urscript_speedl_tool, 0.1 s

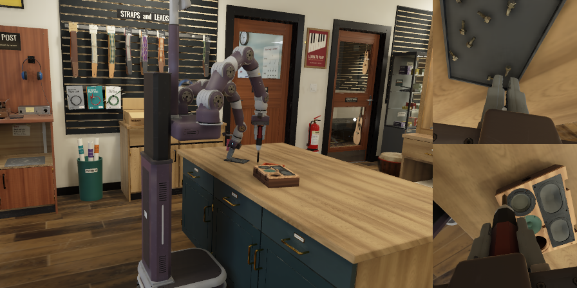R 252 328 1920, 0 100 0, 100 0 2, 31. L 103 525 2263, -31 94 14, -42 0 -91, 8. Base. Camera 554, 1 19 98, 100 -3 0

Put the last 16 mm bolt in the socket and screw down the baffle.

speedl(in_tool([-0.003, 0.001, 0.008, 0.00, 0.00, 0.00]), a=5) # right
rq_move(255) # right
speedl(in_tool([0.010, 0.001, 0.023, 0.00, 0.00, 0.00]), a=5) # left
rq_move(231) # left
set_base([0.000, 0.000, 0.00])
